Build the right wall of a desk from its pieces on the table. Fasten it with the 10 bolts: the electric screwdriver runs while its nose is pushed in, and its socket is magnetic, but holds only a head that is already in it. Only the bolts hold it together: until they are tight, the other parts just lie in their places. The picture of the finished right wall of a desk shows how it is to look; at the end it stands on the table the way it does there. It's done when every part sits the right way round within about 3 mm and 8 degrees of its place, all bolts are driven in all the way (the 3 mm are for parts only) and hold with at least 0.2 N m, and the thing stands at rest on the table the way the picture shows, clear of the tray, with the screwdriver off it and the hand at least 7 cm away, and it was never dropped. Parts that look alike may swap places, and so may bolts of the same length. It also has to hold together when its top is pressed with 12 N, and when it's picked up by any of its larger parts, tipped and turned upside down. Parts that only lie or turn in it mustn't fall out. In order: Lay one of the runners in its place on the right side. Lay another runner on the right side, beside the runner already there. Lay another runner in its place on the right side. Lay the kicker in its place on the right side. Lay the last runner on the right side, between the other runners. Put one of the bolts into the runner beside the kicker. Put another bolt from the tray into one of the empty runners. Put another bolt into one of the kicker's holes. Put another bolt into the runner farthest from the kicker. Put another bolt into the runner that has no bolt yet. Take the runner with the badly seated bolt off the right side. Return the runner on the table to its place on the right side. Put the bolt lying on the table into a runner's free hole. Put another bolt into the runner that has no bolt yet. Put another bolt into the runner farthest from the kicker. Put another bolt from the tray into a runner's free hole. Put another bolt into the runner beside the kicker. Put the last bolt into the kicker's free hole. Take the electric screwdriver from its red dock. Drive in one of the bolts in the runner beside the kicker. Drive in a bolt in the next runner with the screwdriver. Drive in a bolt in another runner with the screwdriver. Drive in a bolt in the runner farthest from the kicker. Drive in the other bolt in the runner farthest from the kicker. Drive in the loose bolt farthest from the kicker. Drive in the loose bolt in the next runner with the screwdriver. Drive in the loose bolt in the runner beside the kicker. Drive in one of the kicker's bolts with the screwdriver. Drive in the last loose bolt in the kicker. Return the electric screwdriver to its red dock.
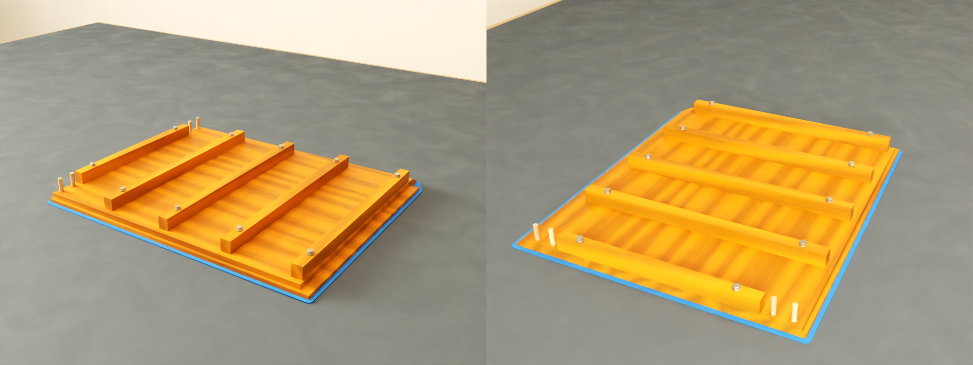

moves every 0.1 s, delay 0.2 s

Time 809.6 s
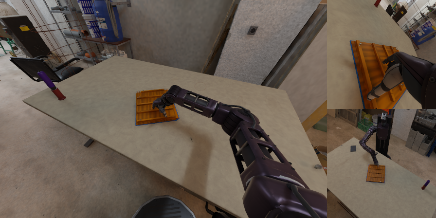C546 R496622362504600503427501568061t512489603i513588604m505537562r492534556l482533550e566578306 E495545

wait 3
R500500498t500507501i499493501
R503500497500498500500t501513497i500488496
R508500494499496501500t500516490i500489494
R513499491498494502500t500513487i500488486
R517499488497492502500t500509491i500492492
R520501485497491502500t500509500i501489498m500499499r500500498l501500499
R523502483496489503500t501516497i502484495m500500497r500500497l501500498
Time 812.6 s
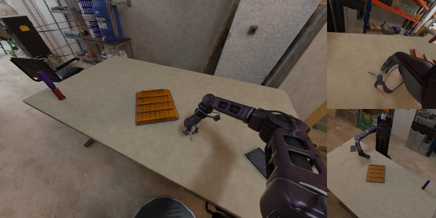C545 R538633329505595470402500482007t515526590i515553592m505537562r491533555l482533550e589571295 E495545

hold
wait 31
R500500499
R500500498
R499501498500499500500e500495501
R499501497
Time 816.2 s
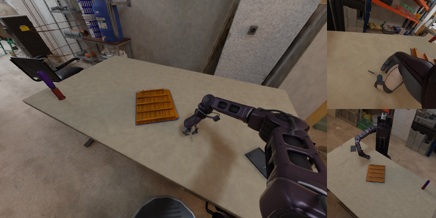C546 R538633329505595470402500482007t515526590i515553592m505537562r491533555l482533550e589572295 E495545

R500501496500499500500
R500501495500499500500
R500502495500498500500
R501502495e501497499
R501502495500499500500
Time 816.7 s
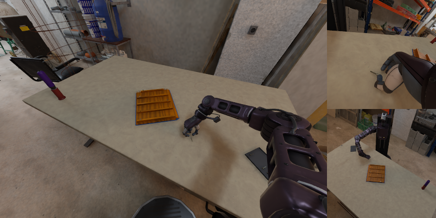C545 R538634327506595470402500480007t515526590i515553592m505537562r491533555l482533550e590570295 E495545

R501502495500499500500
R501503495500498500500
R500502497
R499502498
R499502498
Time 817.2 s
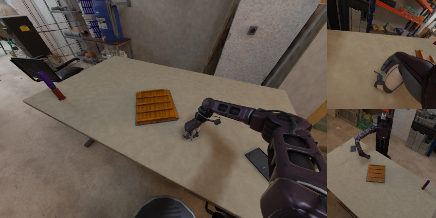C545 R539637325506595470403499477007t515526590i515553592m505537562r491533555l482533550e590571294 E495545

R499502499
hold
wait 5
R500500499
R500501499
hold
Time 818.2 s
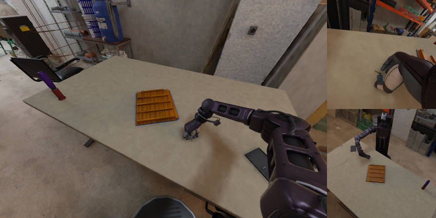C545 R539638325506595470403499477007t515526590i515553592m505537562r491533555l482533550e590571294 E495545

hold
R499501499i500499500
Rt500501500
Rt501504499i501496499m500500498r500501499l501500499
Rt501505498i501495498m500500497r500500497l501500498
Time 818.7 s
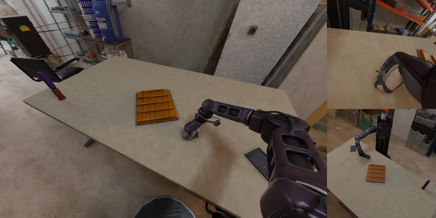C545 R539638325506595470403499477007t515526590i515553592m505537562r491533555l482533550e590572294 E495545

R499500500
Rt500503499i500497499m500500497r500500498l501500498
R499500499t500502500m500500497r500500498l500500498
Rt500502500i500498500r500500498
R500501499t500502500i501498500m500500497r500500498l500500498
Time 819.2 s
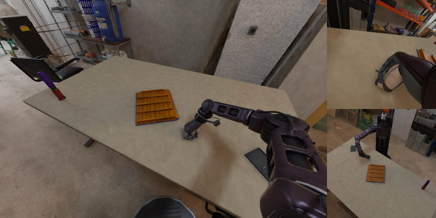C545 R539638325506595470403499477000t515531589i516547590m505537558r491533552l482533547e590572294 E495545

Ri500498500r500500498
Rt499503500i500498500m500500498r500500498l500501498
Rt500503500i500498500m500501498r500501498
Rt500502500
Rt500502500l500501499
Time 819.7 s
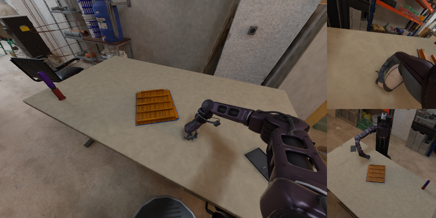C545 R539639325506595470403499477000t515533589i516545590m505537554r492533549l482534544e590572294 E495545

Ri500498500m500500501r500501500
hold
Ri500498499r500501500l501500501
Rt500503499
hold
R498499499
R498497499
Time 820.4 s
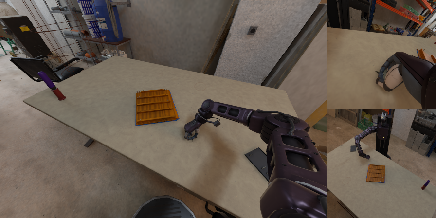C545 R539639325506595470403499477000t515533589i516545590m505537554r492535549l482535544e590572294 E495545

R499494500
R499491500t500502499
R499489499t500501500m500500501
R500490498
R500494498i500498500r500500501
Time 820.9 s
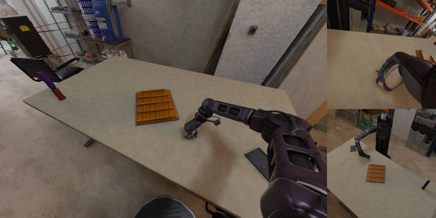C545 R539636325506595470403499477000t515534589i516545591m505537554r492535549l482535544e591570294 E495545

hold
Rl500499501
Rt500502499
Ri500498499m500500501
hold
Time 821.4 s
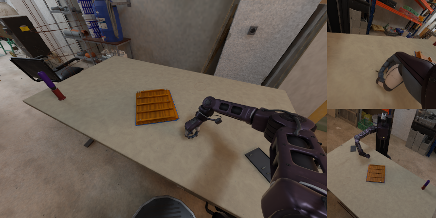C545 R539634325506595470403499477000t515534590i516545591m505537555r492535550l482534545e591570294 E495545

hold
hold
hold
hold
R499499500
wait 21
R499497499
R499493499
R498487500
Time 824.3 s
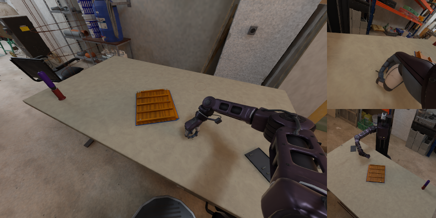C545 R539634325506595470403499477000t515534590i516545591m505537556r492535550l482534545e591570294 E495545

R497481501502501500500
R494477505505501500500
R489475510508502500500
R483476514511503500500
R477478518514504500500e497485504
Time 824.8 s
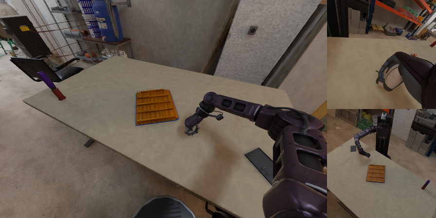C545 R537625327506597475402501479000t515534590i516545591m505537556r492535550l482534545e593565293 E495545

R474480520516504501500
R474482520517504501500
R478485518517504500500t501502499
R482487516518503499500
R486490512518503499500
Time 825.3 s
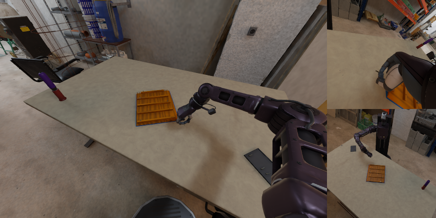C545 R525616338505600502401505486000t515534590i516545591m505537556r492535550l482534545e590561296 E495545

R489494509518503500500
R492496508518503499500e504494497
R493498507518502499500
R492499507518502499500
R492500508518502499500
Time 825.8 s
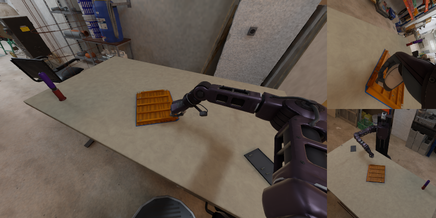C545 R519612346508593537401511495000t516534590i516545591m505537556r492535550l482534545e591558296 E495545

R493502513518501500500
R493504517518501500500
R493506523518500501500
R493508528518500503500t500502499e494516504
R495510531518500503500
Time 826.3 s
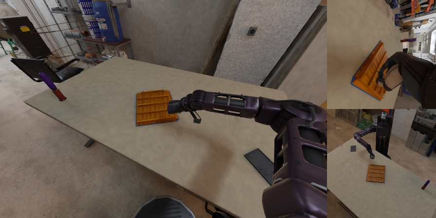C545 R515613356509576565401511501000t516534590i516544591m505537556r492535550l482534545e590563296 E495545

R495511532519500503500
R495512532519500503500
R495514531518500503500
R495514527516501503500
R496513521513501502500
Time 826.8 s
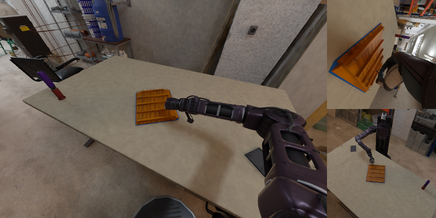C545 R513616372506554584400505503000t515534590i516544591m505537556r492535550l482534545e585575297 E495545

R498510513509501501500
R500507507505501501500
R501504503
R500501500501500500500
hold
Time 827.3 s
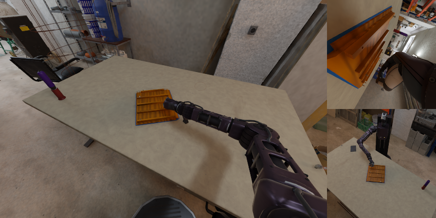C546 R512621381505539592400501505000t515534590i516544591m505537556r492535550l482534545e580586296 E495545

hold
hold
R499500500i501498499
hold
hold
hold
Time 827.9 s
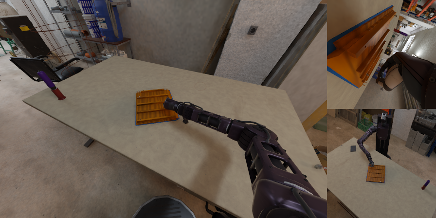C546 R512621381505539592400501505000t515534590i516544591m505537556r492535550l482534545e580587296 E495545

hold
hold
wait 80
R500501498502500502500
R500503497504500503500
R500504498503500502500
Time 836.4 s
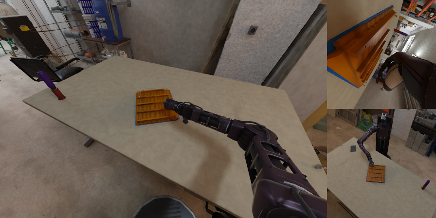C546 R512621381505538592400500505000t515534590i517544591m505537556r492535550l482534545e580588295 E495545

R500501499501500501500
hold
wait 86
R499500499
R499503499
R499507499
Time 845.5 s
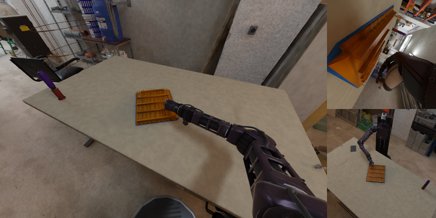C545 R512622381504536593400498505000t515534590i517544591m505537556r492535550l482534545e580591293 E495545

R499509500
R499509500
R498506499
R499503499
hold
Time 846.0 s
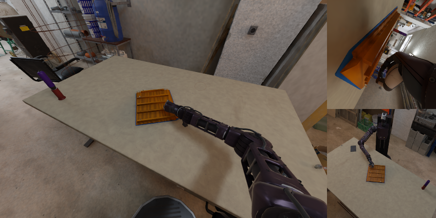C545 R512627381504536593400498505000t515534590i517544591m505537556r492535550l482534545e578594292 E495545

hold
R499500499
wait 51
R499501499
hold
hold
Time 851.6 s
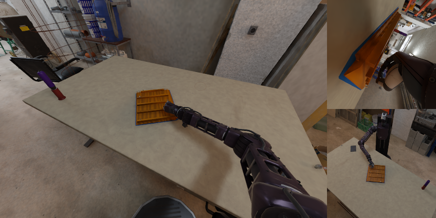C545 R512627381504536593400498505000t515534590i517544591m505537556r492535550l482534545e578595292 E495545

R500500499
hold
R500501499t500501500i500499500
Rt500499500i500501500
Rt500495500i500506500m500500501r500500501
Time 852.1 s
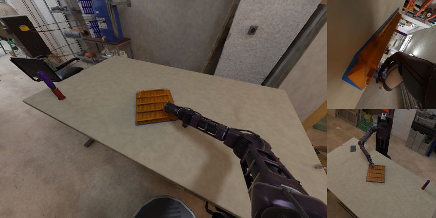C545 R512628381504536593400498505000t515534590i517544591m505537556r492535550l482534545e578595292 E495545

Rt500493501i499508500m500499503r500499503l500499502
Rm500499504r500499504l500499503
Rm500499504r500499504l500499504
Rt499498500i499501500m500500503
Rm500500502
